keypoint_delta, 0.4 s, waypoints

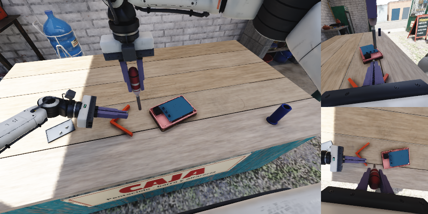R -84 307 356, 0 100 1, 98 0 19, 30. L -153 460 352, 90 40 17, 21 -4 -98, 3. Base. Camera 554, 0 76 65, 100 0 0

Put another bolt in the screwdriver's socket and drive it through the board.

R500500500529499506472500494 L542526505511462509514460500 B500500500
